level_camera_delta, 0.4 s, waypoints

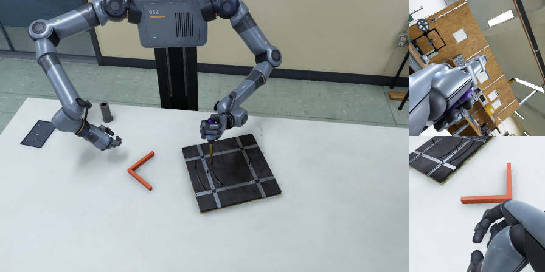R -362 1016 957, 33 66 67, 62 38 -68, 2, tips 17 33 108, 25 60 109, 6 44 75, -13 41 66. L -32 817 830, -95 -26 -18, -24 22 95, 0, tips 69 -94 79, 25 -47 84, 6 -36 73, -13 -37 72. Base. Camera 1087, 0 73 69, 100 0 0

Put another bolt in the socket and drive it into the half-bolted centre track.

R457503510478450502501t500499500i500500500m500500500r500500499 L542508481500496500500t498499500i500501497m500498497r500499497 B500500500
